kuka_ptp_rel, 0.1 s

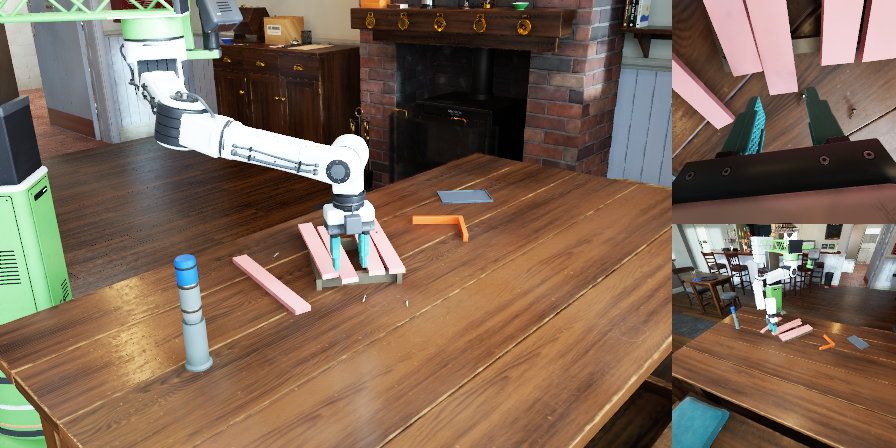R joints 80 86 -102 65 -88 77 -112, 748 -415 75, 0 0 -100, 99 13 0, 47. Torso joints 361. Base. Camera 640 -1607 625, 6 93 -36, 100 -8 -3

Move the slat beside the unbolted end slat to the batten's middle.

PTP_REL {A1 -0.07, A2 -0.27, A3 -0.16, A4 0.05, A5 -0.19, A6 -0.26, A7 0.17}
